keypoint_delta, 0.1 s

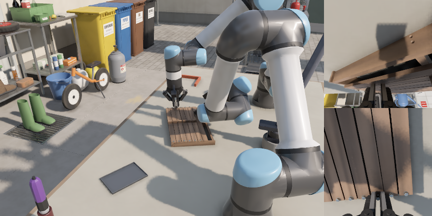R 62 639 1257, 8 99 7, -99 7 9, 6. L 169 643 1179, -58 68 45, -61 1 -79, 8. Camera 1454, -1 47 88, 100 2 0

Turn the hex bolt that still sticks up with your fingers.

R501500500494500503505500496 L498513500502505494507506501
